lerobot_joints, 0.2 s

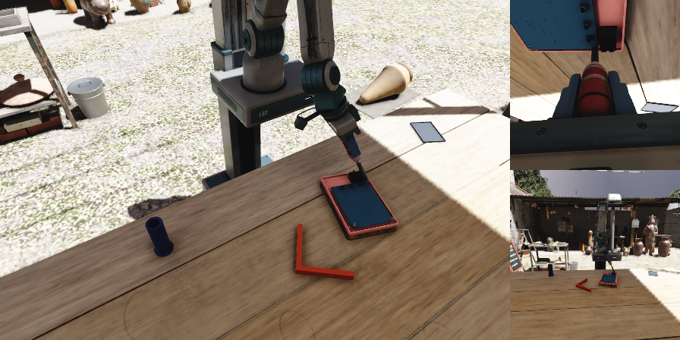R joints 6 24 -8 125 60 35 44, 515 -3 157, 28 39 -88, -93 34 -15, 30. Torso joints 507. Base. Camera 940 -530 688, -63 35 -69, 50 87 -2
{"j1.pos": 5.9, "j2.pos": 23.9, "j3.pos": -8.1, "j4.pos": 124.5, "j5.pos": 59.5, "j6.pos": 35.4, "j7.pos": 43.9, "grip.pos": 27, "t1.pos": 506.6, "forward.pos": 0.0, "left.pos": 0.0, "turn_left.pos": 0.0}

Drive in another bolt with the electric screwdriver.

{"j1.pos": 0.7, "j2.pos": 23.5, "j3.pos": -10.9, "j4.pos": 122.7, "j5.pos": 52.5, "j6.pos": 34.5, "j7.pos": 53.1, "grip.pos": 0, "t1.pos": 506.5, "forward.pos": 0.0, "left.pos": 0.0, "turn_left.pos": 0.0}
